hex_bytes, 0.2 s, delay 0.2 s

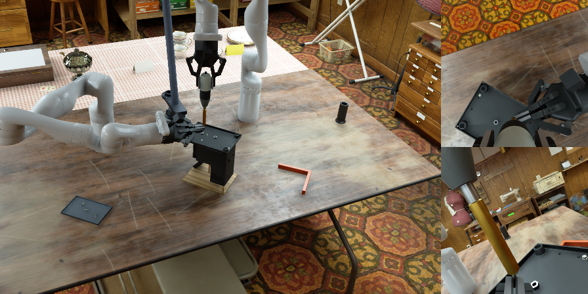R -34 969 1453, 88 13 46, 37 43 -82, 2. L -10 783 1459, 2 95 -31, -100 -1 -7, 36. Camera 1211, 3 58 81, 100 -5 0

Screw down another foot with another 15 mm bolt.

8058218087B78075F0F9680880F7FA800800800FF2
